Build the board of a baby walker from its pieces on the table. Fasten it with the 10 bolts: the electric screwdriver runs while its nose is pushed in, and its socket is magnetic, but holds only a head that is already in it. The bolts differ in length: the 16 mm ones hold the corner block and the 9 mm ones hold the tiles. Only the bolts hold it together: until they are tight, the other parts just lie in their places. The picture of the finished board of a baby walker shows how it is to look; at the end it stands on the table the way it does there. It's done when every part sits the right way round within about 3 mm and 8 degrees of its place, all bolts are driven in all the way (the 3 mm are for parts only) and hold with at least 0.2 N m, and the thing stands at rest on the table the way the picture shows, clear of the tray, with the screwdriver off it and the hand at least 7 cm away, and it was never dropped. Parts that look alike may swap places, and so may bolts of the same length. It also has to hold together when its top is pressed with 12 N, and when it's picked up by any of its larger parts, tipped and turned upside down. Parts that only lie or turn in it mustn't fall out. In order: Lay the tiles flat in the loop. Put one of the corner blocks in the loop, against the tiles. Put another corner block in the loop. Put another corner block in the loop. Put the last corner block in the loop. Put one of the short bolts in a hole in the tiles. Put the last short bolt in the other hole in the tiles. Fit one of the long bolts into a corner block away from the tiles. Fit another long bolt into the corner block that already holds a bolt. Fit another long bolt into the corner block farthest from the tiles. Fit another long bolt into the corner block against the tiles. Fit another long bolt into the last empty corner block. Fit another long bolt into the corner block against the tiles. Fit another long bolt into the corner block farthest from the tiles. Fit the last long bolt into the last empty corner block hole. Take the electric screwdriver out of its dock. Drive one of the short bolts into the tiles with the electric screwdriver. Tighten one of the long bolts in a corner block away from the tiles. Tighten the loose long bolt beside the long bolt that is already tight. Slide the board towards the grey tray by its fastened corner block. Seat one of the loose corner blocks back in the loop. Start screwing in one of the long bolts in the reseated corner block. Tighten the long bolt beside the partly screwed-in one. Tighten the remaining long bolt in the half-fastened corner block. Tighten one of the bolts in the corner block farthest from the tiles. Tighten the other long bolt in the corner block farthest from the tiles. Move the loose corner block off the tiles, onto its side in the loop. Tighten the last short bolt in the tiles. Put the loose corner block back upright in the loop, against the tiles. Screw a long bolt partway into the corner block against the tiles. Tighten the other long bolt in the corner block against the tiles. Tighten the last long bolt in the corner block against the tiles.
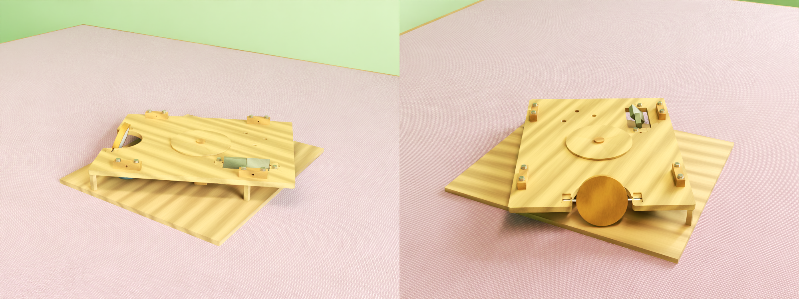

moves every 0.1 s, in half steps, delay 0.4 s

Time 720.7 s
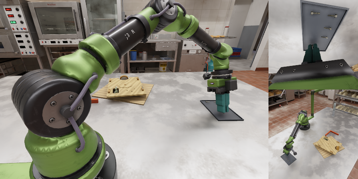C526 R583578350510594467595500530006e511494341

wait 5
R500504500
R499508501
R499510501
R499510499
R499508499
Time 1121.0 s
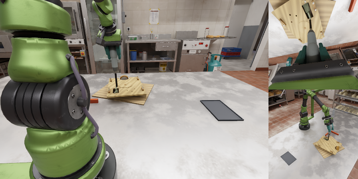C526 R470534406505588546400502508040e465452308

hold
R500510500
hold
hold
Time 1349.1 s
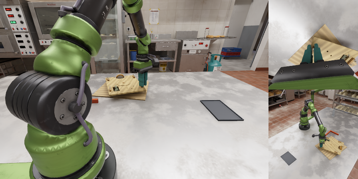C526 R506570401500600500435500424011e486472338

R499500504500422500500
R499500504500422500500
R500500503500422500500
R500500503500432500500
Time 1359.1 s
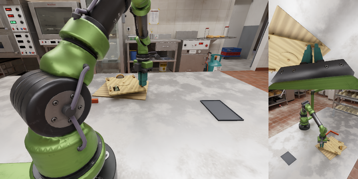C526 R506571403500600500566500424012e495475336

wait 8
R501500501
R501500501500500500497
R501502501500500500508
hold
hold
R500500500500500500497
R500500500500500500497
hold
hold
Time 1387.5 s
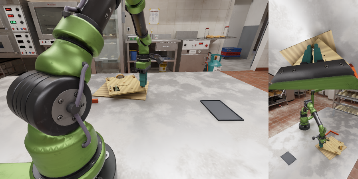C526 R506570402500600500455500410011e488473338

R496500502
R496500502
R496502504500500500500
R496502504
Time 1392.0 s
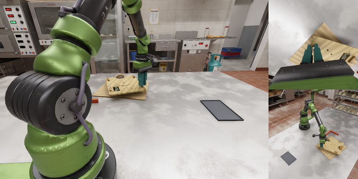C526 R505570402500600500428500431011e485472339

hold
R500500500500500500506
hold
hold
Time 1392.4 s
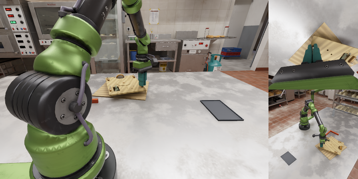C526 R505571402500600500428500431006e485472339

hold
hold
hold
hold
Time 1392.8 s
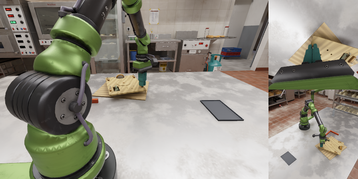C526 R505571402500600500428500431005e485472339

hold
hold
hold
hold
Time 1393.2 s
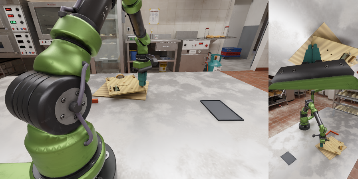C526 R505571402500600500428500431005e485472339

hold
hold
hold
hold
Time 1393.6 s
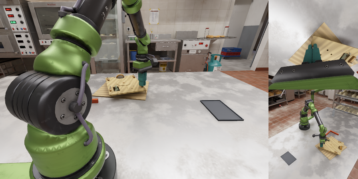C526 R505571402500600500428500431005e485472339

hold
hold
hold
R500500500500502500500
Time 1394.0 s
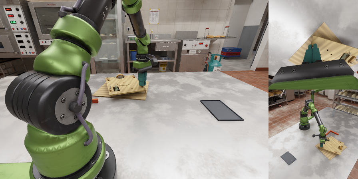C526 R505571402500600500428500431005e485472339

R500500500500512500500
R500500500500524500500
R500500500500530500500
R500500500500532500500
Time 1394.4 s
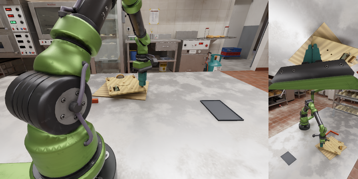C526 R505571402500600500428500431005e485472339

R500500500500532500500
R500500500500532500500
R501500501500532500500
R501500501500530500500
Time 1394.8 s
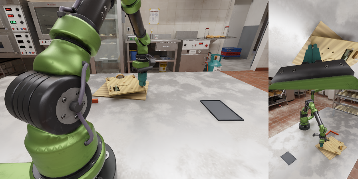C526 R505571402500600500418500442005e484472339

R501500501501530499500
R500500500501532499500
R500500500500532500500
R500500500500530500500
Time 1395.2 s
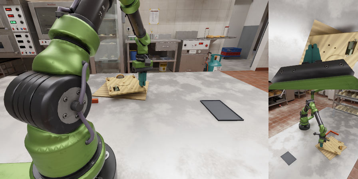C526 R505571402500600500406500466005e483472340

R500500500500530500500
R500500500500532500500
R500500500500530500500
R500500500500518500500
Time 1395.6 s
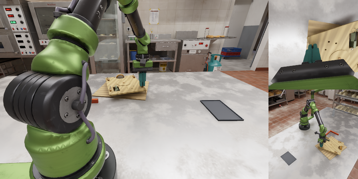C526 R505571402500600500401500488005e481472340

hold
hold
hold
R500500500500500500515
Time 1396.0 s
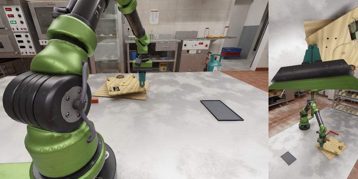C526 R505571402500600500400500510005e480472341

R500500500500500500507
hold
hold
hold
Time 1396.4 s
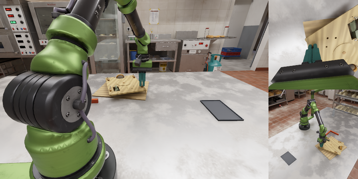C526 R505571402500600500401500511005e480472341

R500500500500500500497
hold
hold
hold
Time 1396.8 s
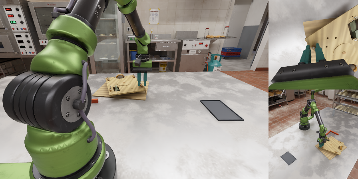C526 R505571402500600500401500511013e480472341

hold
R500500500500500500497
hold
hold
hold
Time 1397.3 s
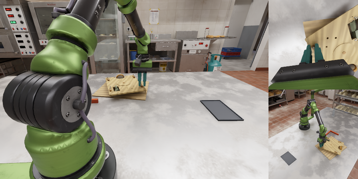C526 R505571402500600500401500511016e480472341

hold
hold
hold
hold
hold
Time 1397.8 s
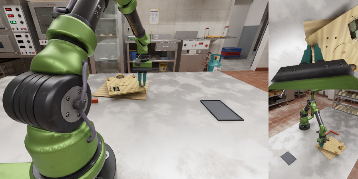C526 R505571402500600500401500511013e480472341

R500500500500500500503
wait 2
R500500500500500500496
R500500500500482500500
R500500500500456500500
R501500501500442500500
R499500501500438500500
R500500500500438500500
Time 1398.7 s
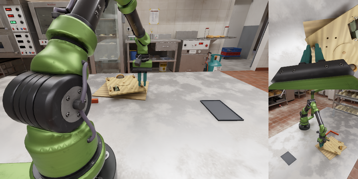C526 R505571402500600500401500511016e480472341

R500500500500438500500
R501500501500456500500
R501500501500480500500
R499500501
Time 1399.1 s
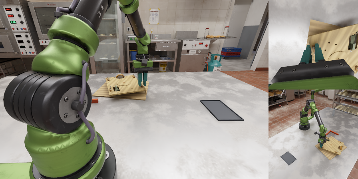C526 R505571402500600500404500473016e482472340

hold
hold
hold
hold
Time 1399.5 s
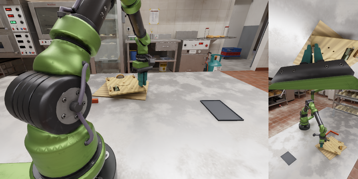C526 R505571402500600500417500444012e484473339

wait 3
R500500500500500500495
hold
hold
R500500500500500500497
hold
R500500500500500500497
hold
